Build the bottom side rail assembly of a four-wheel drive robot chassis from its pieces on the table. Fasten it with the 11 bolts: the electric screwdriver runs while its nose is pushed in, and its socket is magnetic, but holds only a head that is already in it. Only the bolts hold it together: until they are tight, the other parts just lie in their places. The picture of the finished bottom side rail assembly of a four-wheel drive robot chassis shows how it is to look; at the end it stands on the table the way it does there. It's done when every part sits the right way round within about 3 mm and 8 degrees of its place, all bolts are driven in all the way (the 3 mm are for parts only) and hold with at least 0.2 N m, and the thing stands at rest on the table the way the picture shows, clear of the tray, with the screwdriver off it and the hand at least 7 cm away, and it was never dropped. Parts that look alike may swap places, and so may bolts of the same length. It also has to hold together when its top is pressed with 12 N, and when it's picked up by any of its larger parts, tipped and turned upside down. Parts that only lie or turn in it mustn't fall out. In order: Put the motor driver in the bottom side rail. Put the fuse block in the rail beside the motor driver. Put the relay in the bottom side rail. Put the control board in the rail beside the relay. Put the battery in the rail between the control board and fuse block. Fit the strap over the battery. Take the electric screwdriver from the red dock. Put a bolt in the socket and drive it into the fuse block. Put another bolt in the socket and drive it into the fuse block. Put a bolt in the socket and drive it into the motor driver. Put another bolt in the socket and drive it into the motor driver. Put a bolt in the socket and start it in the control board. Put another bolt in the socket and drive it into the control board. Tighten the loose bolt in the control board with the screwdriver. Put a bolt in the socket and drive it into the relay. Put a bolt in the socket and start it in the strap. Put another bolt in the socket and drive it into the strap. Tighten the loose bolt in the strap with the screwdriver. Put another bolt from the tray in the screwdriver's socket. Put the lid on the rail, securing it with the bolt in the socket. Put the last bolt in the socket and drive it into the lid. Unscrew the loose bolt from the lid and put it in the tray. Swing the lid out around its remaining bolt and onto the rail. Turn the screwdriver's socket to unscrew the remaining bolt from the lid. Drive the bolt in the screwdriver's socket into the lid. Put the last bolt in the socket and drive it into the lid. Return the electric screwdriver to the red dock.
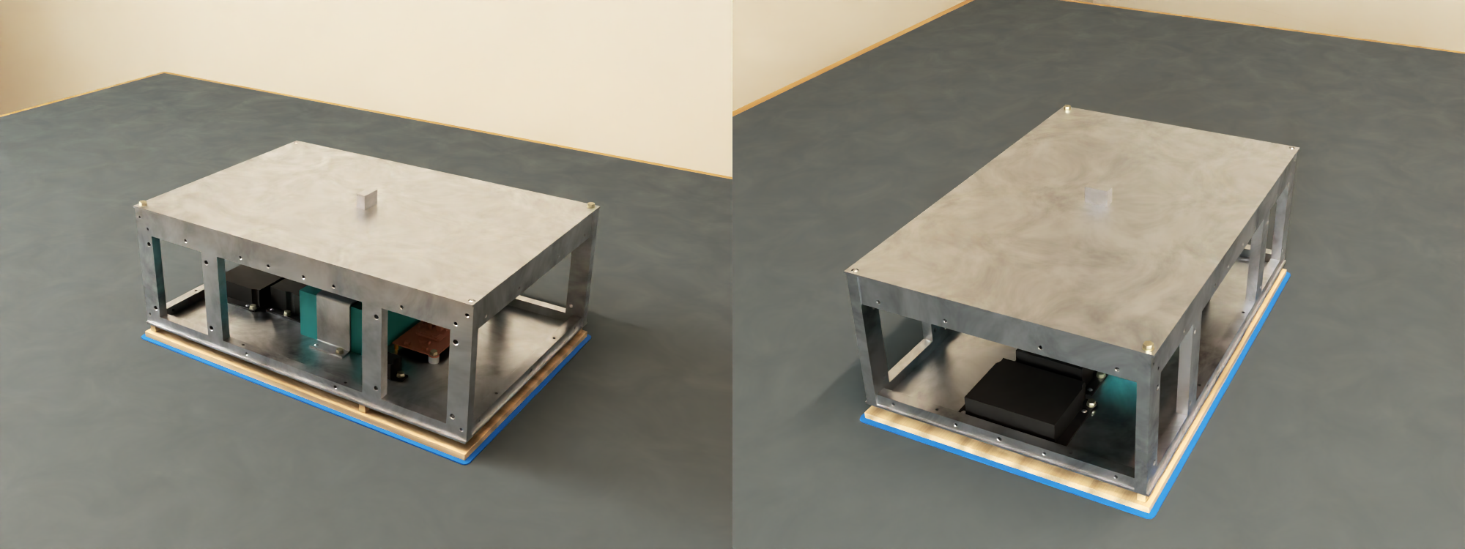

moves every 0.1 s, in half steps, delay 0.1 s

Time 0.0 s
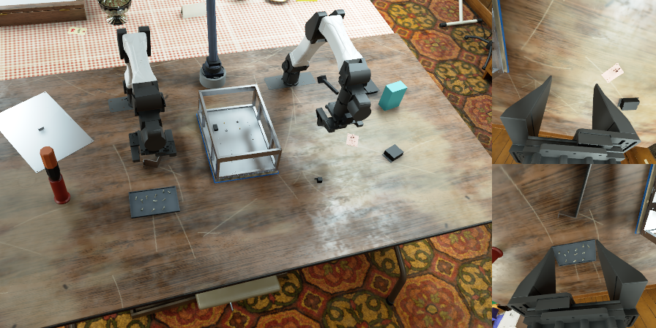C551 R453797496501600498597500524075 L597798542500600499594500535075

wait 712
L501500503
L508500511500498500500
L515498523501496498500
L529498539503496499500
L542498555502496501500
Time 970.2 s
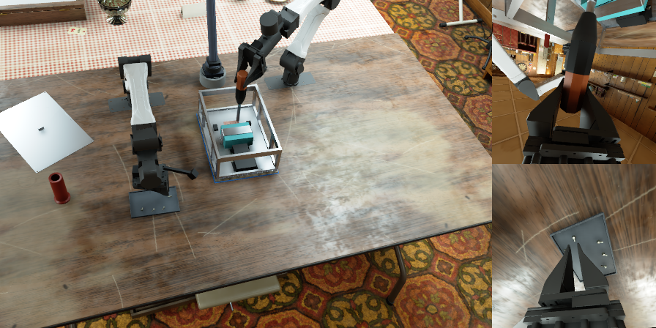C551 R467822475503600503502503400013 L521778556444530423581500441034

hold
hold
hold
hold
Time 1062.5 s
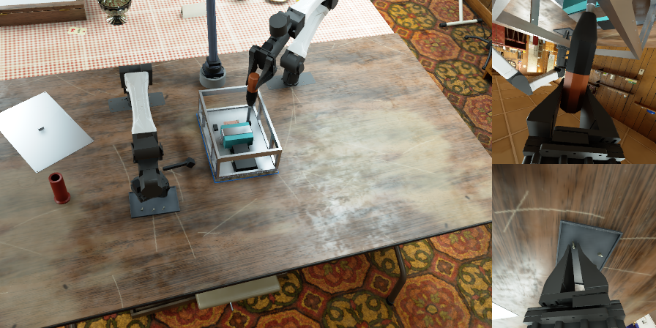C551 R464825476499600502558502419012 L531780556451530418586501449034

R499492497 L492464489489500508500
R499488497 L490464488489500508500
R500488500
R499488502
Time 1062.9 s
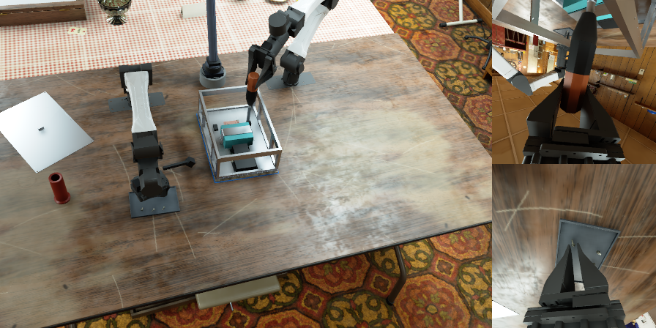C551 R464824476499600502558502419012 L531779556451531418586500449034

R501488503500498500500
R500490500500484500500
R500496500501466498500
R498498499501440498500
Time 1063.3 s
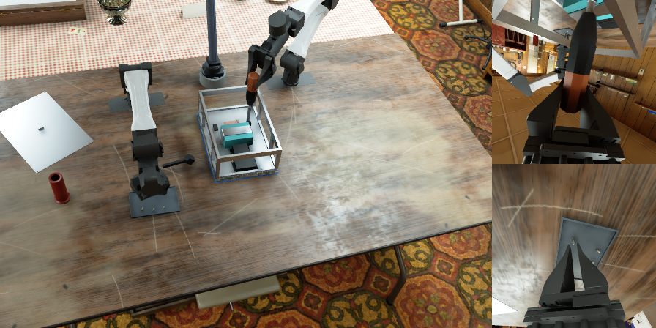C551 R463822476499600502563502422012 L531779556451531418586500449034

R500500500503420499500
R500500500503410499500
R500500500503406499500
R500500500501406498500
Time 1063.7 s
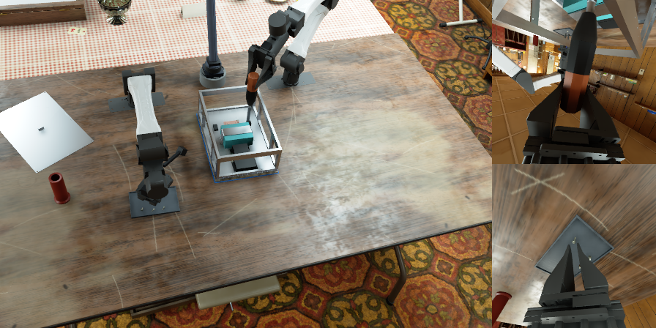C551 R463822475498600501590502457012 L531779556451531418586500449034

R500500500501404498500
R500500500501404498500
R500500500503404499500
R500500500503406499500
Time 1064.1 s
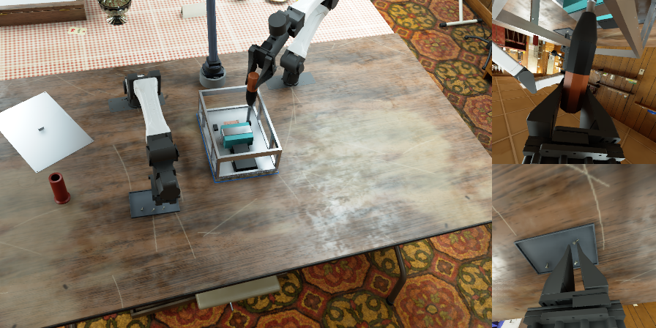C551 R464822475498600499597502526012 L531779556451531418586500449034

R498500499503406499500
R500502500501406498500
R500500500501406498500
R500500500501406498500
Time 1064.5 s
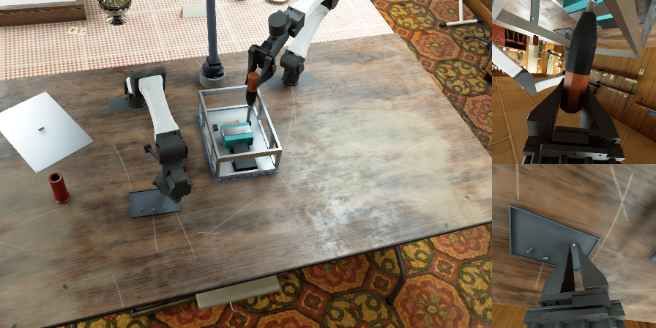C551 R464822475499600499563501577012 L531779556451531418586500449034

R500500500503404499500
R500500500503404499500
R500498500501404498500
R500498500501406498500
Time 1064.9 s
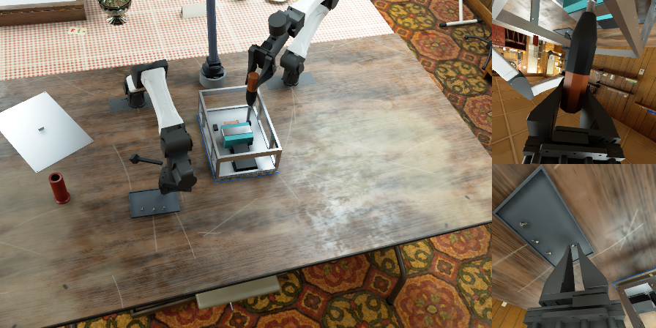C551 R464822476500600499505501600012 L531779556451531418586500449034

R500498500501408498500
R500500500503422499500
R500500500503438499500
R504498500499462502500
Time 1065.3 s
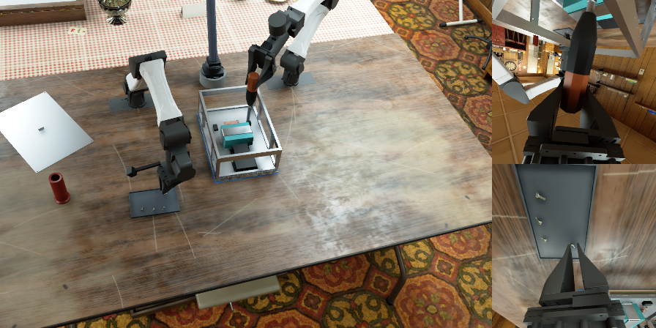C551 R464822476501600499456501590012 L531779556452531418586500449034

R509496500496484503500
R509496500496496504500
R510498503496500504500
R506498501496500503500
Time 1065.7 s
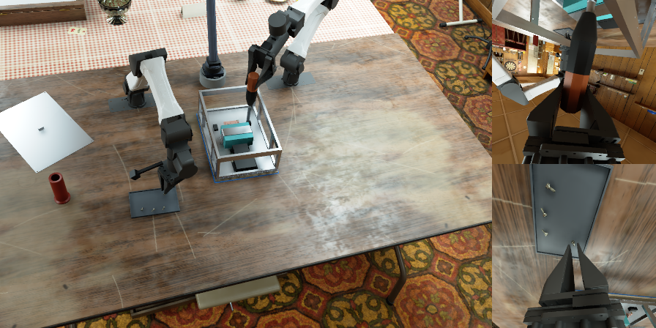C551 R466822476500600498442502581012 L531779556452531418586500449034

hold
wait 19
R500500500
R503506504
R504512506499498502500
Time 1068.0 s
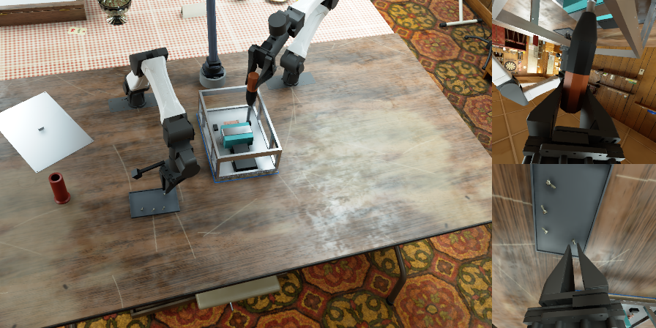C551 R466822476499600497442502581012 L531779556452531418586500449034

R503516504
R502516501
R501512498498500499500
hold
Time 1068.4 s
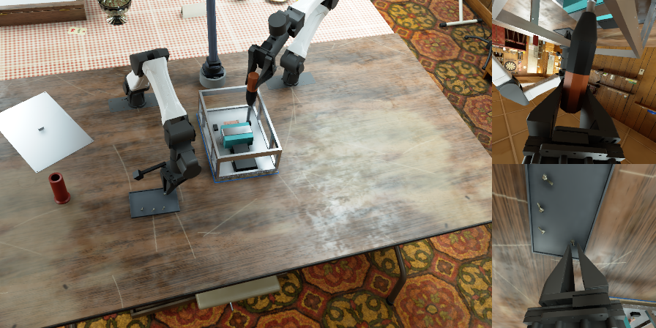C551 R467824477499600496441502581012 L530779556452531418586500449034

hold
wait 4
R500500500500500500497
R500500500500500500508
R502500501500500500497
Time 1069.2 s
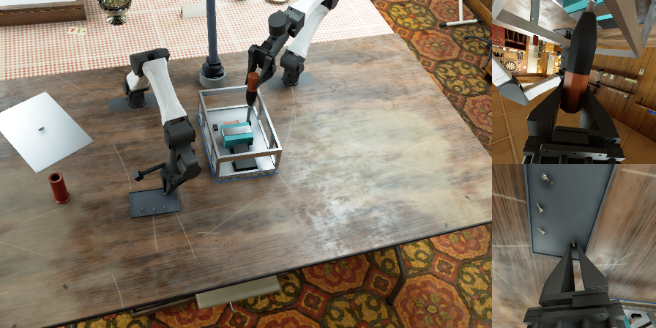C551 R467825477499600496441503581010 L530779556452531418586500449034

hold
hold
R500500500500500500497
hold
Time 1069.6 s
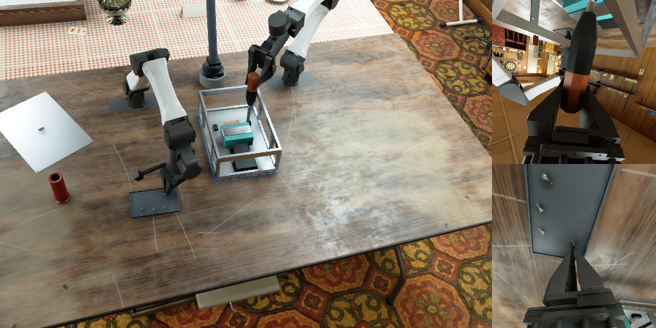C551 R467825477499600496441503581005 L530779556452531418586500449034

hold
hold
hold
R500500500500500500508
hold
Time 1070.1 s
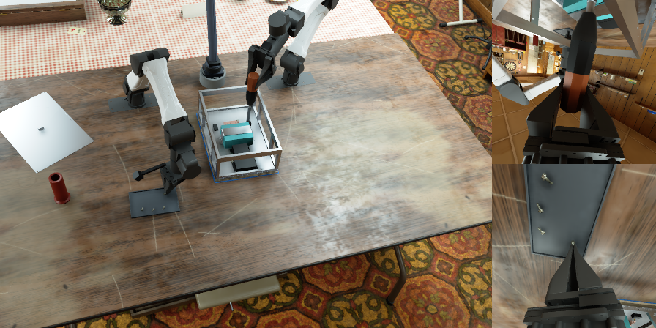C551 R467825477499600496441503581001 L530779556452531418586500449034

hold
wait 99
L494470490
L496474491489500508500
L497486496494500504500
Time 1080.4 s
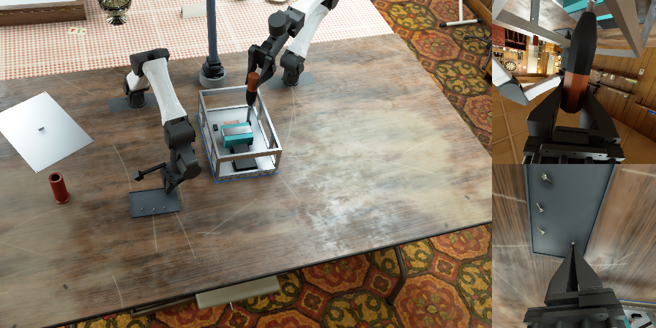C551 R467825477499600496441503581002 L530779556451531418586500449034

L502512505504500497500
L511538514513500491500
L519566525524500483500
L525590535533502479500
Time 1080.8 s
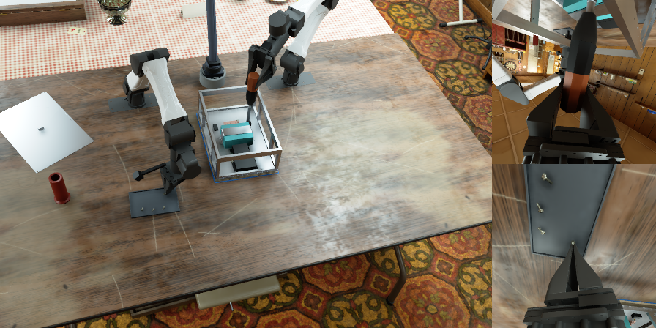C551 R467825477499600496441503581002 L531779556451530418586500449034

L533606546540502473500
L536608554544500471500
L536602554
L536602552
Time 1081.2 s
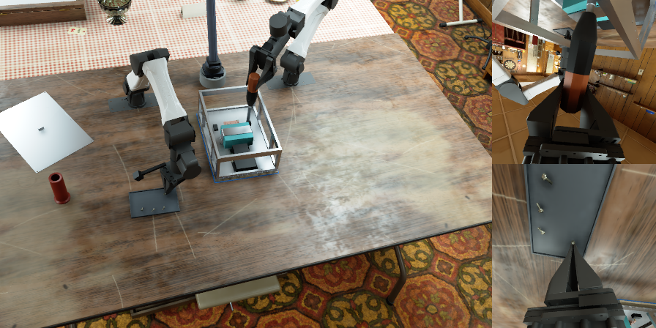C551 R467825477499600496441503581002 L531780556452530418586501450034

hold
hold
hold
hold
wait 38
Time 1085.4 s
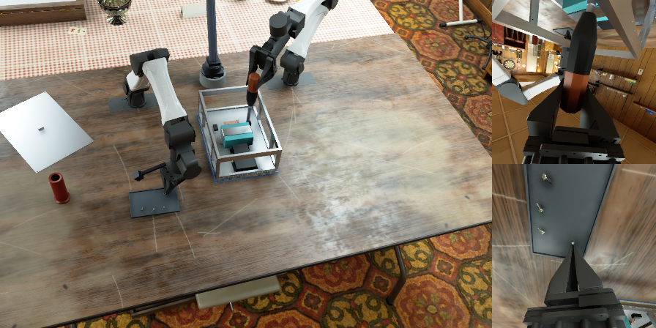C551 R467825477499600496441503581002 L531780556452530418586501450034

hold
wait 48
L529586544535502475500
L519556530524502483500
L507530517514502489500
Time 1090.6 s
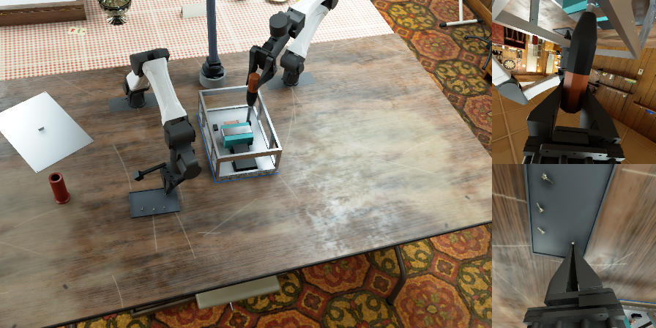C551 R467825477499600496441503581002 L531780556451530418586501449034

L498508508504502496500
L493490501497500501500
L490474493493500505500
R500498500 L489466490489502508500
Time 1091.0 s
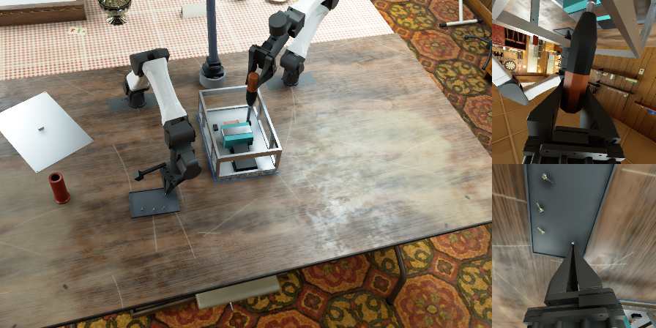C551 R467825477499600496441503581002 L531779556452530418586500449034

R500494500 L491468491
R495486502502502501500
R483478503503506499500
R470476507505514498500
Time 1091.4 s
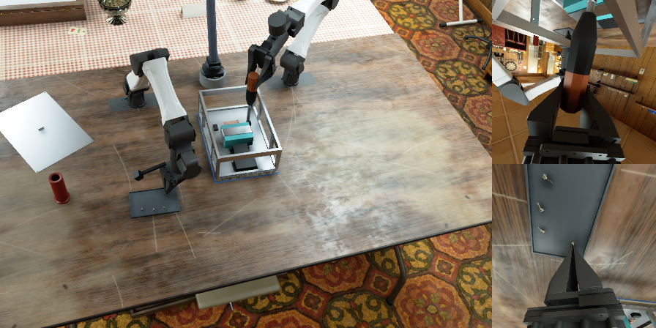C551 R467824477499600496441502581002 L530779556451530418586499449034

R453478512508522497500
R445480519511530496500
R442482527512534495500
R445486533513536493500
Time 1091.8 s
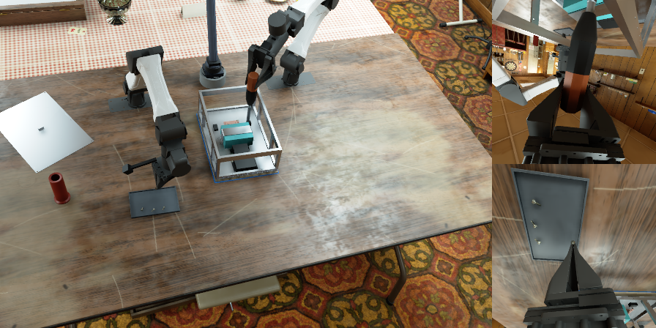C551 R459820479500600501452499588002 L530779556451530418586499449034

R451490536514538494500
R456492538514538494500
R460492543513538496500
R465490543513540496500
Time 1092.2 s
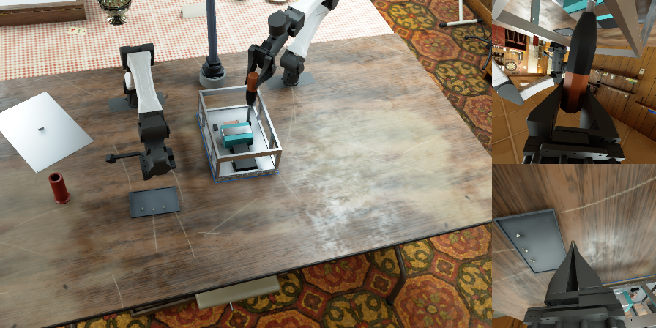C551 R449818485506599509475493596002 L530779556451530418586499449034

R469490543515540496500
R476492544516540495500
R479492546516538495500
R484492546513538496500
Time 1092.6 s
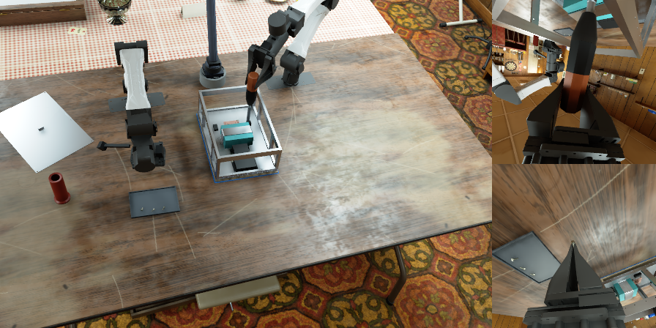C551 R443817492512598517499483599002 L530779556451530418586499449034

R486490545515538496500
R490490542515540496500
R494488542517540497500
R497488541517538497500
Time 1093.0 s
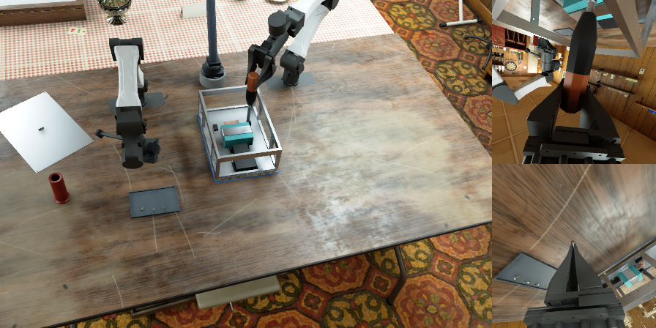C551 R440815500520595522523473594002 L530779556451530418586499449034

R498488539517538497500
R501486538517538497500
R503486538516538499500
R508486538516538499500
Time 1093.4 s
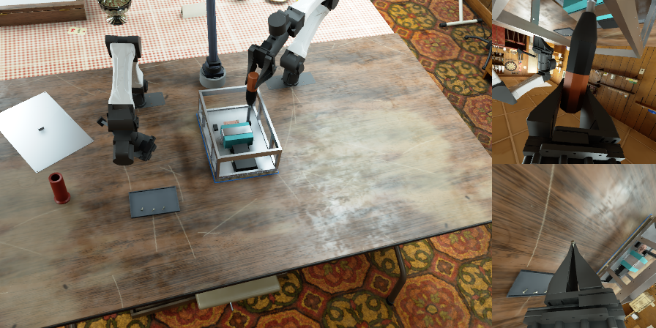C551 R439814507527593526542464583002 L530779556451530418586499449034

R509488536518538500500
R509488536519538498500
R510486534521538499500
R512484530521538499500
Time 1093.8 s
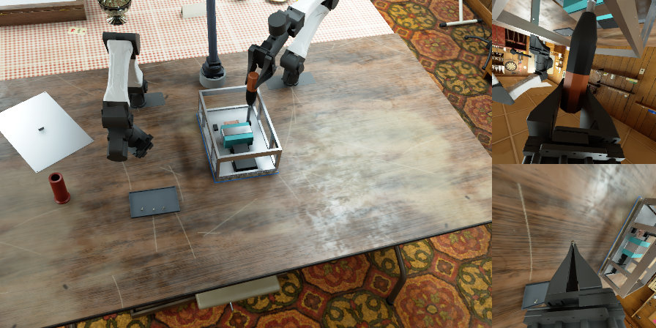C551 R440811514536589529562454564002 L530779556451530418586499449034

R513484527520536501500
R515484528520536501500
R518486527520536501500
R519488525522536500500
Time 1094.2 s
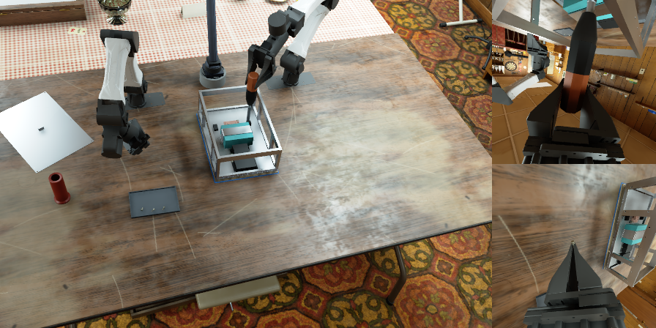C551 R442809520544584531574447540002 L530779556451530418586499449034

R518488522522536500500
R519486521521536502500
R520484519521536502500
R521486515524534501500 L490466493
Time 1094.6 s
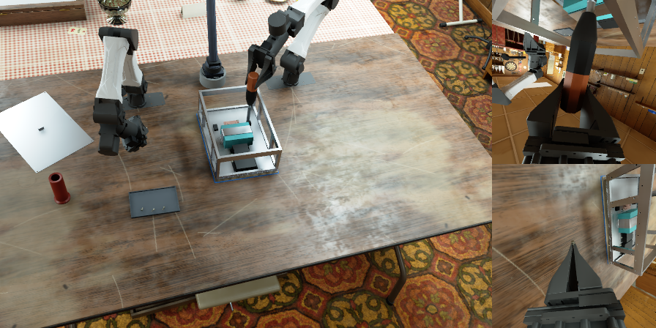C551 R445806524551580531581443514002 L530779556451530418586499449034

R521486513524534501500 L491460491488500510500
R522486509524534501500 L491450491
R523486507525534504500 L491440487
R524486505525534504500 L487424482486500511500
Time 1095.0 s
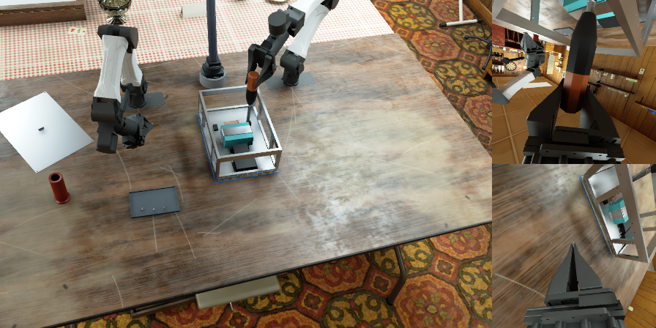C551 R449804527558575531581443487002 L530778556452530418586500449034

R523488503526534502500 L478408473484500514500
R524488501526534502500 L466394461479500519500
R525490499526532502500 L452388449477500524500
R525492499527532505500 L439390443472500529500
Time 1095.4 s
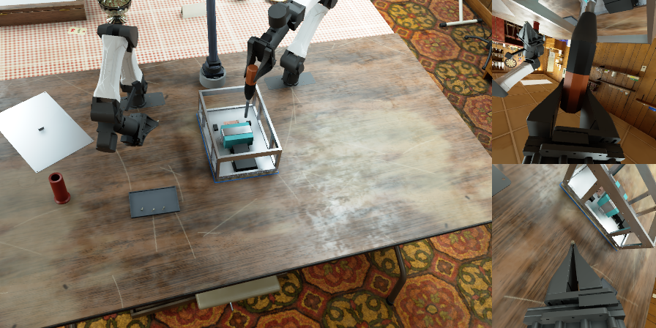C551 R453802528564570531576448460002 L528768553451527417586501449034

R526494497527532505500 L430392443467500535500
R527494496528532503500 L424398446465500538500
R529494492528530503500 L420406446464500540500
R529496488530530504500 L415420446469498540500
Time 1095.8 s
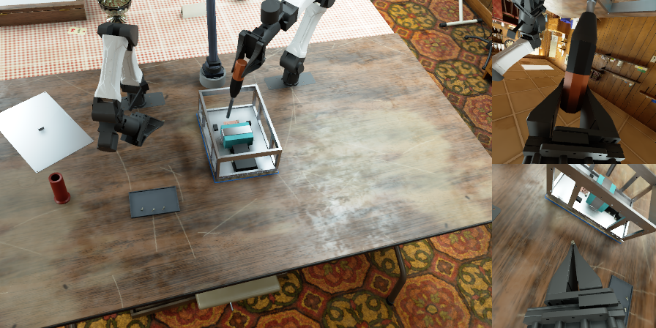C551 R458800527569566529566459437002 L516756543448510415585506448034

R530498481529530505500 L415434451473498540500
R531502478529530505500 L420452455479498537500
R532506471527532505500 L427468459484498532500
R531510466525530504500 L439478465486498527500
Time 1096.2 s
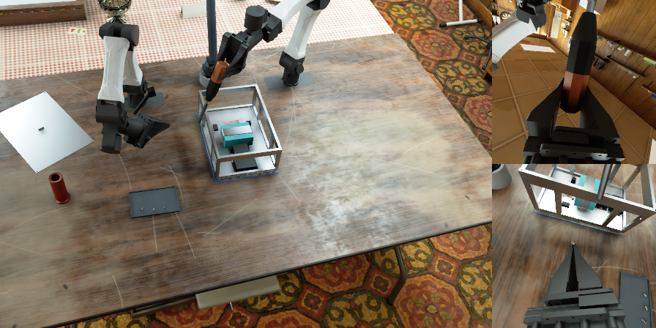C551 R463800525573562527552474419002 L500753533449493414584514448034

R528512463521526502500 L457480474489498521500
R524512465515520501500 L473476482490500520500
R518510469509516500500 L485470490
R512506477504510500500 L491462495
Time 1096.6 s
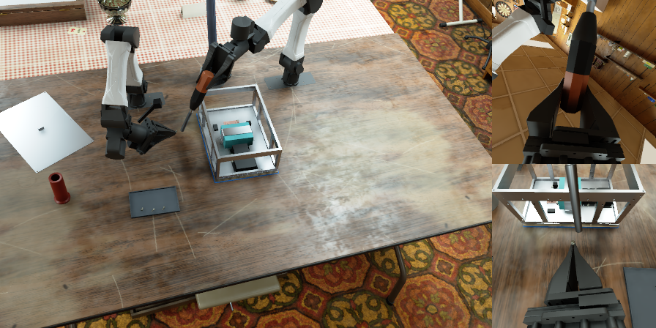C551 R468802518577559523538487408002 L491758528450491414584519449034

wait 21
L500452500
hold
hold
hold
hold
hold
hold
hold
hold
hold
R502498501
R504496502
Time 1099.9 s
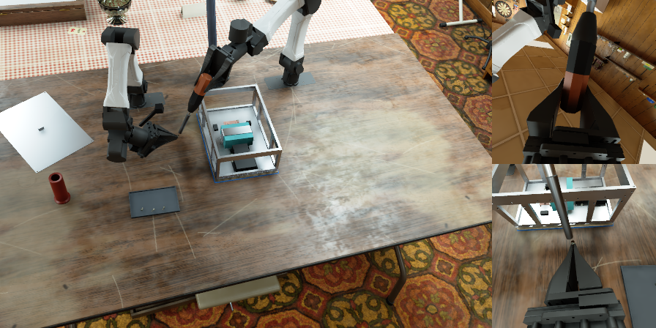C551 R470802516578559521534489407002 L490759527450491414584520449034

R504496504
R502496505
R502496505
R503494504
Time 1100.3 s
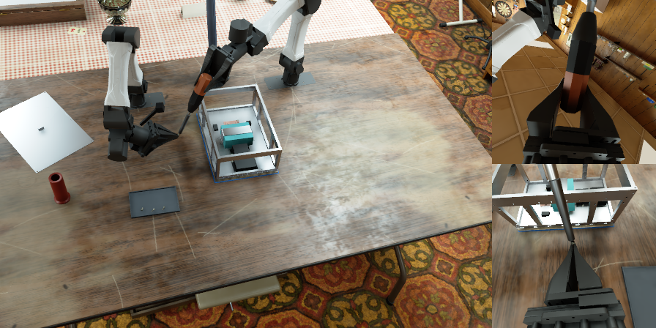C551 R470802517578559522534489407002 L490759527450491414584520449034

R504494502
R504492502
hold
R501492503
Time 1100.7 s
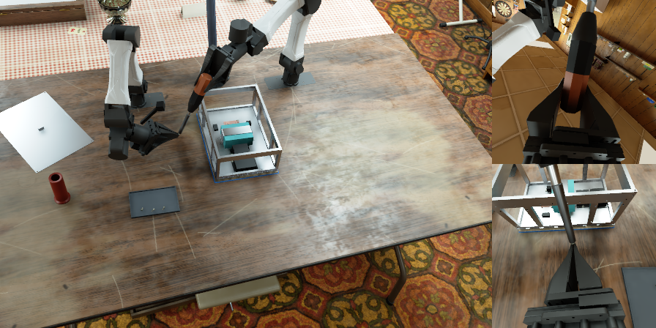C551 R470801517578559521534489407002 L490759527450491414584520449034

hold
hold
R504494502
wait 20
R503492504504502497500 L499458502489500512500
R505490503504502496500 L499464502490500511500
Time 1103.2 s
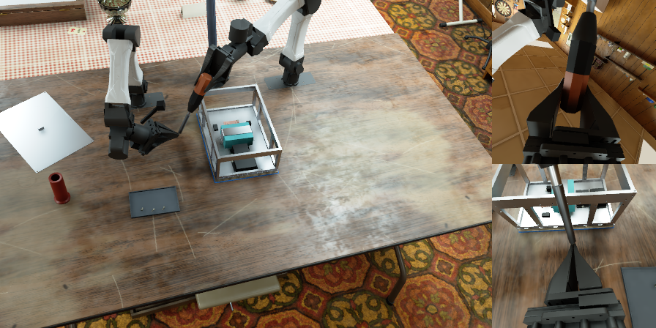C551 R470801517577560521534489407002 L490759527450491414584520449034

R507484504506502492500 L497478501494500508500
R511476505506504487500 L497492501498502504500
R515466505511504483500 L496504503502504501500
R519454507513506478500 L492516507505506498500
R521446508515508474500 L487518512507508499500
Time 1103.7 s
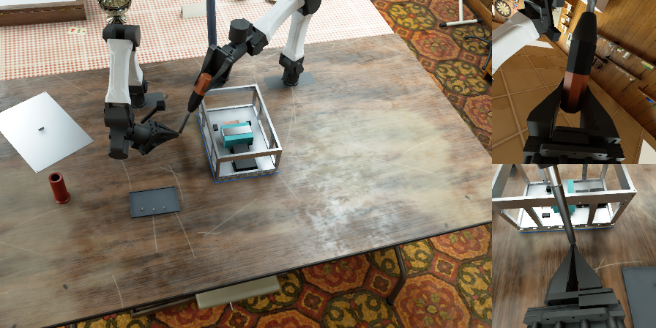C551 R471801517578559521534489406002 L490759527450491414584520450034

R523442507517508471500 L482514513507510504500
R521444506516508472500 L479510514508512506500
L478504513507514508500
R513462505511506483500 L484490510501510512500
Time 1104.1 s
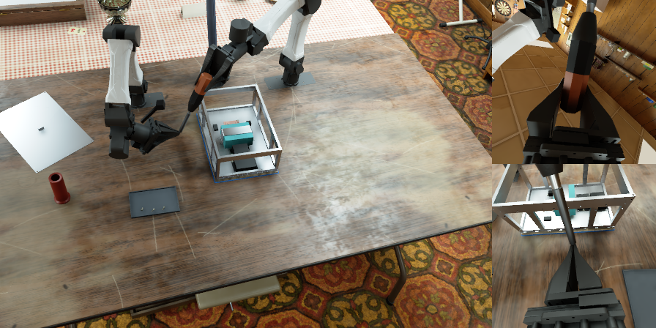C551 R471800518579557522533490406002 L490758527450491414584520450034

R507480504505502491500 L490474506495506513500
R501492503502500496508 L494466504491502513500
R499502502502500501500 L499460502489500512500
R497506501501500503500 L500454500487500513500
